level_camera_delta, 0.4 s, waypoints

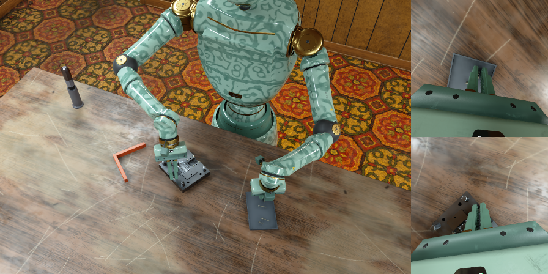R -136 1234 832, 7 88 -47, -99 0 -15, 6. L 186 1261 761, -2 98 21, 100 0 8, 7. Base. Camera 1279, -1 77 63, 100 2 0

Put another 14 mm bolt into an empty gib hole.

R501501500500500500494 L500502500500500500493 B500500500
